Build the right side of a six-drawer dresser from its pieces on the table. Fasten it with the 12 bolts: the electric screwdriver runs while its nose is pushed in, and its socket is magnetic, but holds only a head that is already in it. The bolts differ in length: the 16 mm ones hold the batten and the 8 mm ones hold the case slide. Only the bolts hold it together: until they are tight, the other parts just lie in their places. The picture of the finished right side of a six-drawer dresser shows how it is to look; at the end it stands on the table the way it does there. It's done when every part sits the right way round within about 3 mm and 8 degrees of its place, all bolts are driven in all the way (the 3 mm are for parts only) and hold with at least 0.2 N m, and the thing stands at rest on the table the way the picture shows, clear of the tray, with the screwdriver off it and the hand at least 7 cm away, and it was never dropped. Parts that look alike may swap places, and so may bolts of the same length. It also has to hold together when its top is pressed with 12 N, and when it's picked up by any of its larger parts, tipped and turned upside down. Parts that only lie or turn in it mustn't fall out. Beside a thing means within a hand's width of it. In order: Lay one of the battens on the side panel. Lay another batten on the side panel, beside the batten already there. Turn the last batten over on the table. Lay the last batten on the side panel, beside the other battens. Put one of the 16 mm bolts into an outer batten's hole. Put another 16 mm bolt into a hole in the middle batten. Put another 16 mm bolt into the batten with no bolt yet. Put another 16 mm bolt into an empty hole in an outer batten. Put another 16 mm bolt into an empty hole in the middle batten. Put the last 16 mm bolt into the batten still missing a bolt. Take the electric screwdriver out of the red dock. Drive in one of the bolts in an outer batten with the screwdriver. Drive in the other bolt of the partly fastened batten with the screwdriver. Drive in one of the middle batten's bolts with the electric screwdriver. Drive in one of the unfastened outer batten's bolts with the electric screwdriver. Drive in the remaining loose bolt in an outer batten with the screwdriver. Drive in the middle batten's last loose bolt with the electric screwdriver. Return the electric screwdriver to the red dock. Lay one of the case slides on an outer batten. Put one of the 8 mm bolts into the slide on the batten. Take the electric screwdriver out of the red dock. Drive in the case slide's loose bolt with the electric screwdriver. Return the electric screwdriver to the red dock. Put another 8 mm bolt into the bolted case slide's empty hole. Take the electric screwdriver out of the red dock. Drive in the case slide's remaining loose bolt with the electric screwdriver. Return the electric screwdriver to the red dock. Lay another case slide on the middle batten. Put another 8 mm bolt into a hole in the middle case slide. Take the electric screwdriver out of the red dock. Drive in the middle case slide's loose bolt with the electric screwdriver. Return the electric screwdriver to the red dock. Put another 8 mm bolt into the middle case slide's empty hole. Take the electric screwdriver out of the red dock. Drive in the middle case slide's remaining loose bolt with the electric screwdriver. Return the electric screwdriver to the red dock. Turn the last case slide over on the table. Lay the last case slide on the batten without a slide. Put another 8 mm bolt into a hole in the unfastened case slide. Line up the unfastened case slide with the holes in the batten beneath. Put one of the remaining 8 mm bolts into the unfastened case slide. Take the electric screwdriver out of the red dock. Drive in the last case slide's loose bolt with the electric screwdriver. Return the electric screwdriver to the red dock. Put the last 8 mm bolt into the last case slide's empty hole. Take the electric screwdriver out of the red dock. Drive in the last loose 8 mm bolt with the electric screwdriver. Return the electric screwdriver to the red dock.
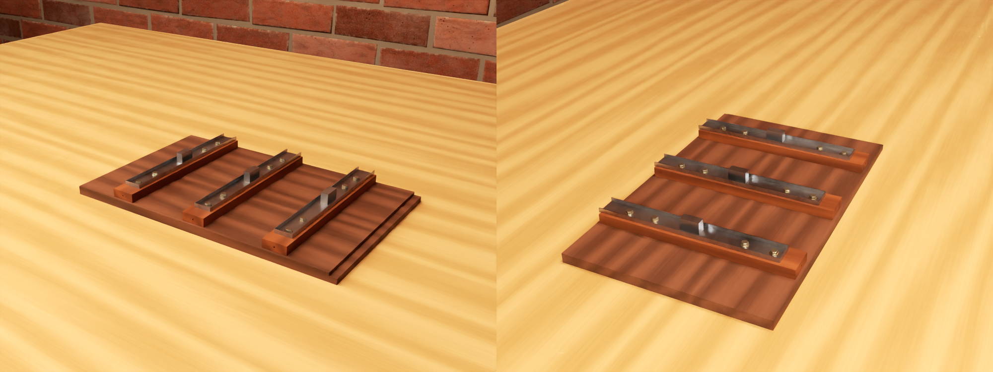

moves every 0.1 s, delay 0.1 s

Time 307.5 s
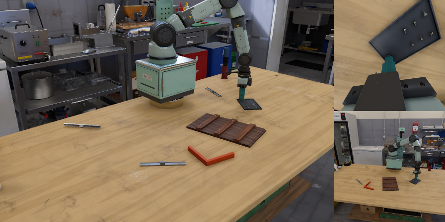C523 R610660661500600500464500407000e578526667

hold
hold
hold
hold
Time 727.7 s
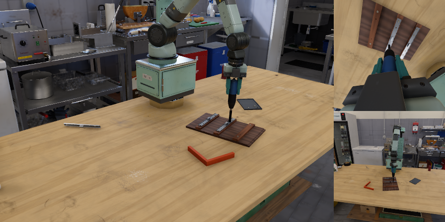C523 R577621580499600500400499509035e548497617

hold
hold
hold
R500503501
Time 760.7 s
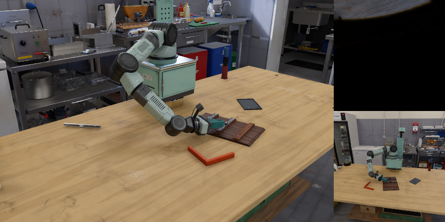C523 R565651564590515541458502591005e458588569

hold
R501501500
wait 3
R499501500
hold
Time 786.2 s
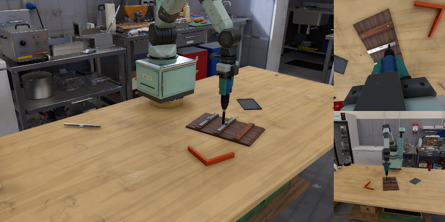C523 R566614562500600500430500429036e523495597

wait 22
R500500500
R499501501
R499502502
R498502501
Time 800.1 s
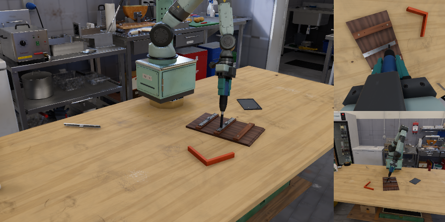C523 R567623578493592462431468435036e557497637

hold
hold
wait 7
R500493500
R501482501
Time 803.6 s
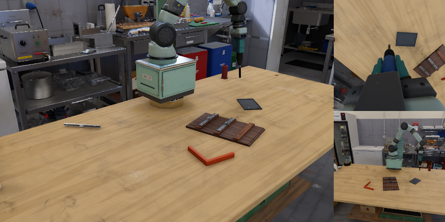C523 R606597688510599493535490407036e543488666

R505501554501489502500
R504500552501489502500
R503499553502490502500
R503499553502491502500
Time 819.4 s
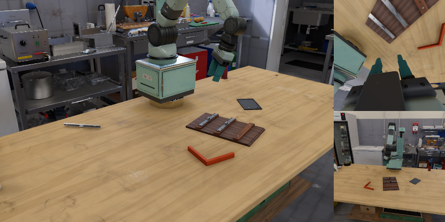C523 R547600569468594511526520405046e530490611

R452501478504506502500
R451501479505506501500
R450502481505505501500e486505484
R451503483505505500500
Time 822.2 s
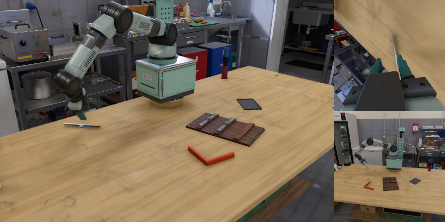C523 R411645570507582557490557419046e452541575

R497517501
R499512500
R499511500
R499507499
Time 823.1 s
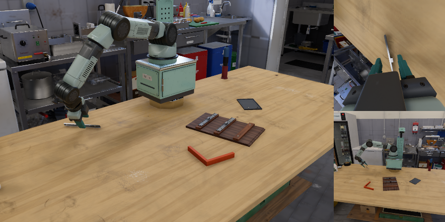C523 R410652570507582557489557419046e450546574

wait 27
R500500500500500500467
hold
hold
hold
hold
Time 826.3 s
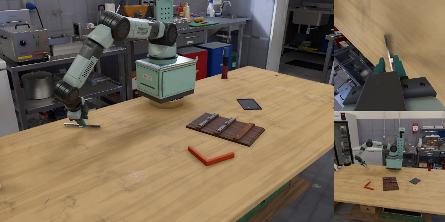C523 R410652570507582557489557419013e450546574

hold
hold
R502504503
R504510507500501499500
R504513509
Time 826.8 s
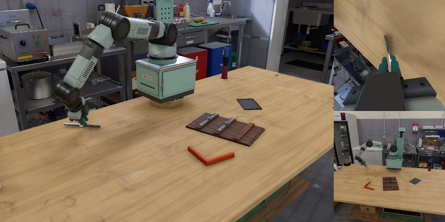C523 R411654572508582557489557419013e450547574

R503512509
R502509508
R501506507
R500504504
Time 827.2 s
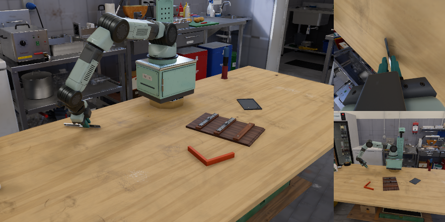C523 R412658575508582557489557419013e449548574

hold
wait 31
R501500500500500500497
hold
hold
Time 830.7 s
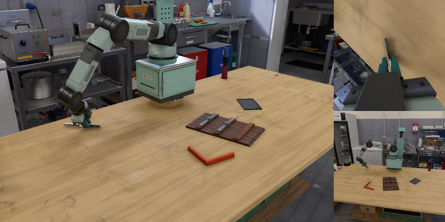C523 R412658575508582557489557419009e449548574

R500500500500500500497
hold
R499500500500500500497
hold
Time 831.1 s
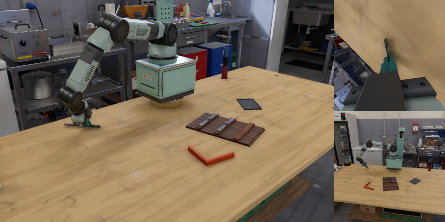C523 R412658575508582557489557419003e449548574

hold
R500501499500500500507
hold
hold
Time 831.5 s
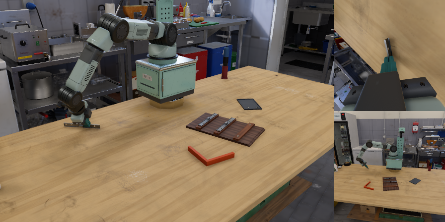C523 R412658575508582557489558419002e449549574

hold
hold
R500501500499499500507
hold
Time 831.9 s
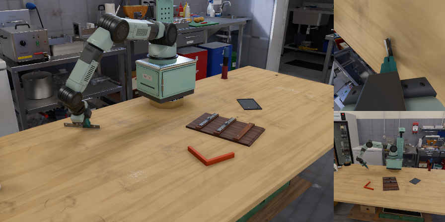C523 R412658575508582557488558419003e449548574

hold
hold
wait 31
R501501500496500500500
R501500500491500501500
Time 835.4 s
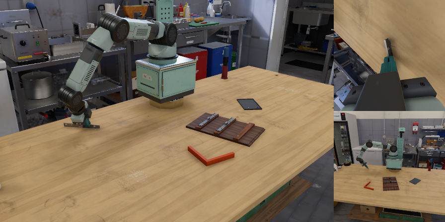C523 R412658575508582556488557419003e449547574

R501499500485499502500
R501498501479499502500
R500497502476500503500
R500497502475500503500
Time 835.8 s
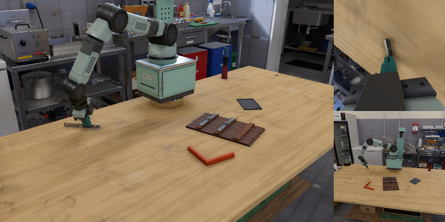C523 R412658576505594534488534407002e445533582

R500498502475500504500
R499498502475500504500
R499499504475500503500
R499500504475500503500
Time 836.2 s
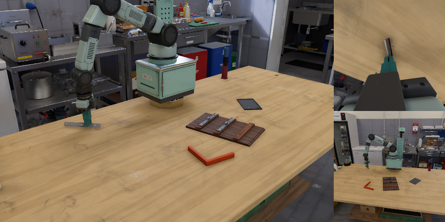C523 R412657577499600497487497401002e433523602

R500500503474500504500
R500501503474500504500
R500501502475500503500
R499501501476500503500
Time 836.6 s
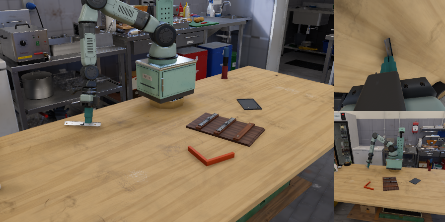C523 R412657578494592461488461409002e415529635

R499501501478500503500e480540570
R500501501482500502500
R501502501487500501500e494530540
R500503501490500501500
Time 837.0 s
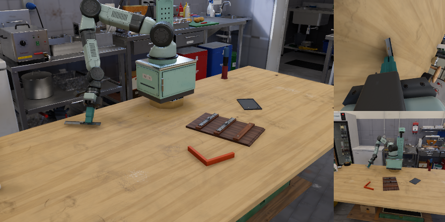C523 R412658579491577437490436424002e410544659

R499502500494500501500
hold
hold
hold
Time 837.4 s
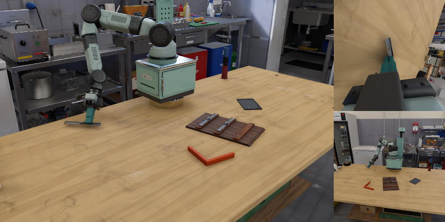C523 R412658579490572431491430429002e409548664

R500500501500500500507
R500499500500500500514
R500498498500500500509
R500498498
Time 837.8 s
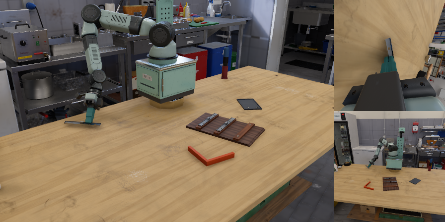C523 R412658579490572431491430429002e409548663

R500499501
R500499504
R500498506
R500497508
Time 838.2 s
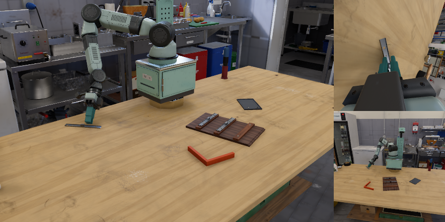C523 R412657579490572431491430429011e410547665

R501496509
R502495508
hold
hold
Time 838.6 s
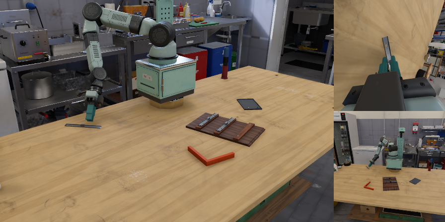C523 R413655583490572431491430429011e411545668

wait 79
R500500500500500500519
R499496500502500500500
R498490499505500499500
R496489498511500498500
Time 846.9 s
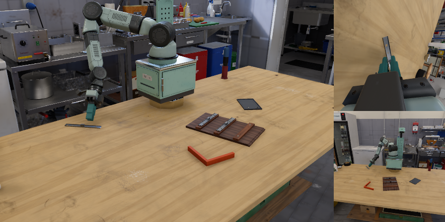C523 R412654583491573433491432427020e411541665

R494494497519500497500
R492497496525500496500
R490499495527500496500
R489500495527501496500
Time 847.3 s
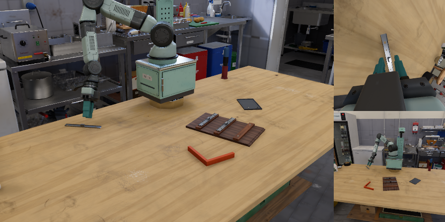C523 R410652581495590457488456411030e419523635

R490501495526501496500
R491502495523500497500
R492504497519500498500
R495506497513500499500
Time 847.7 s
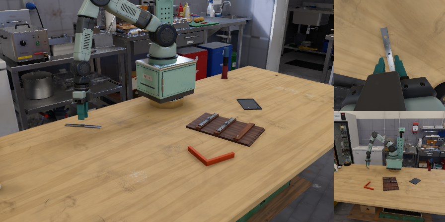C523 R405653579499600491486491401030e430521609

R498508498507500500500
R500508499
hold
hold
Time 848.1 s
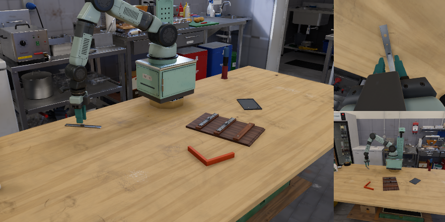C523 R405655579500600500486500401030e431524604

hold
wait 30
R499504500
R499510500
R499512500
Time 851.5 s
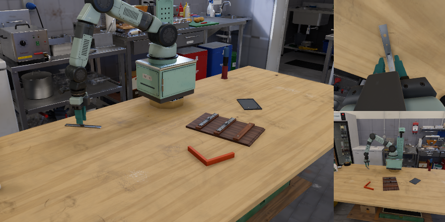C523 R404657579500600500486500401030e430525603

R500510499
hold
R501502500
hold
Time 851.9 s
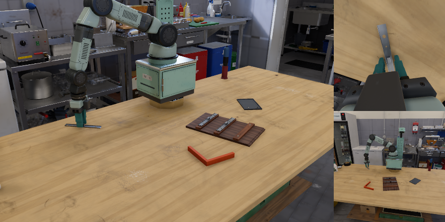C523 R404660578500600500486500401030e429528602

R500500500
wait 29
R500500500500500499470
hold
hold
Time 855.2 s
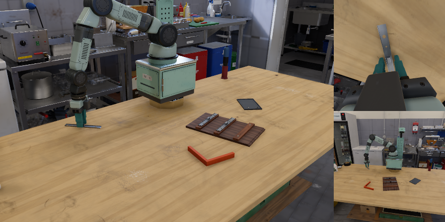C523 R404660578501600500486500401030e429528603

hold
hold
hold
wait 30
R501496500
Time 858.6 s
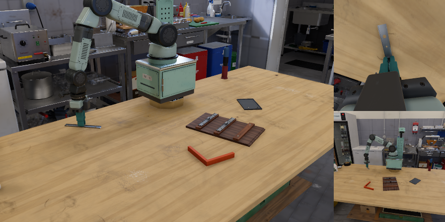C523 R404660578501600500486500401007e429528603

R502488500
R508479497
R520473492500497500500
R533472485500495500500
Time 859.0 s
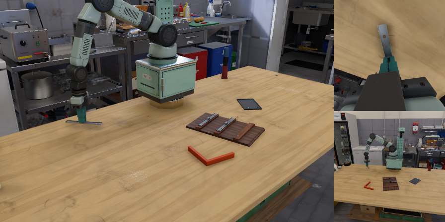C523 R408652577500600500488500401007e433520603

R541478480500493500500
R546485478501492500500
R548490480501492500500
R549493482500492500500
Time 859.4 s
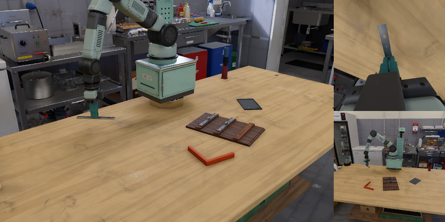C523 R428645568500600500499500400007e447512596

R549496483500491499500
R547498484500491499500
R549500484500491500500
R552501485500491500500
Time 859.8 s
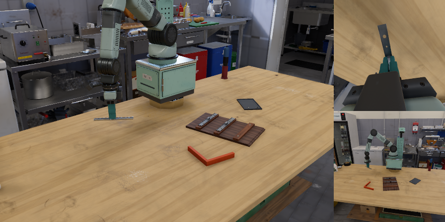C523 R449644561500600500512500401007e460509589

R554502487500491500500
R554502488500490500500
R552501489500490499500
R551500489500490499500e538499488
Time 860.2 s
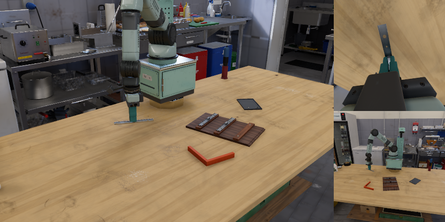C523 R472644556500600500527500404007e475509582

R553499489500490500500
R551499490500490500500
R551499493500490500500
R553500494500490500500
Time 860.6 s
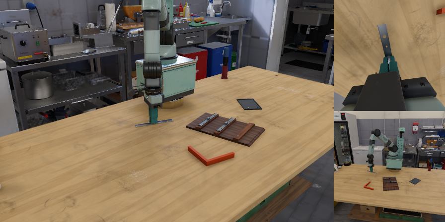C523 R495644552500600501541500409007e493509579

R553500494500491500500
R552500495500491499500
R551500497500491499500
R551500498500490500500
